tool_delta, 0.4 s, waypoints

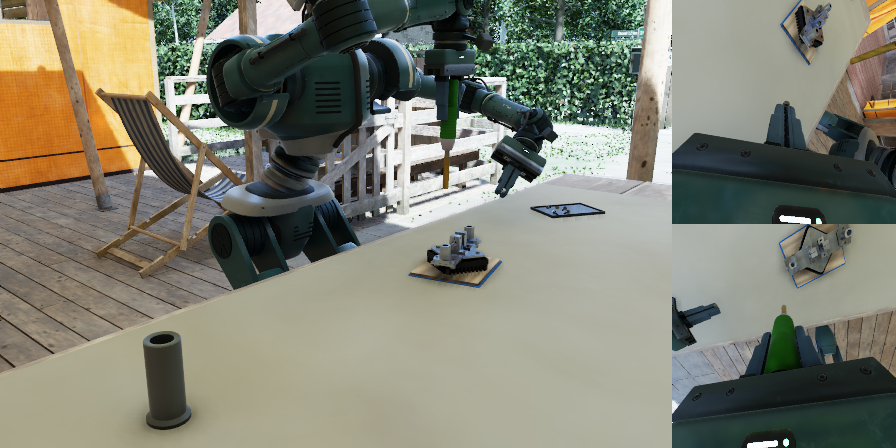R 219 110 1215, 0 100 -1, -67 -1 -74, 31. L 368 290 1332, -50 63 -59, -84 -52 16, 3. Base. Camera 379, 0 26 96, 100 1 0

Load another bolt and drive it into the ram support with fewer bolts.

R500500499500500500469 L530556570484527547498 B500500500
